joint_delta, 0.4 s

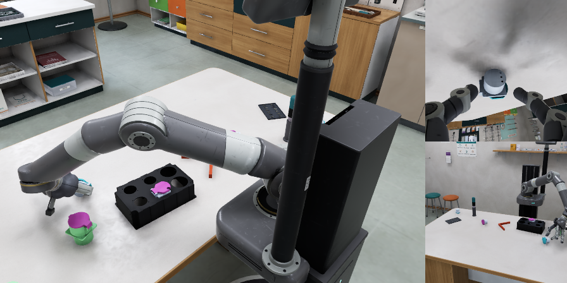R joints -54 58 -19 74 -51 64 16, 678 329 61, 47 -47 -74, 81 57 15, 59, tips 0 -42 176, 30 125 157, 0 40 178, -30 123 159. Torso joints 680. Base. Camera -322 659 915, 58 -59 -57, -71 -71 1

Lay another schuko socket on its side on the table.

R509468506512507504476522t500489500i500500500m500512500r500503498
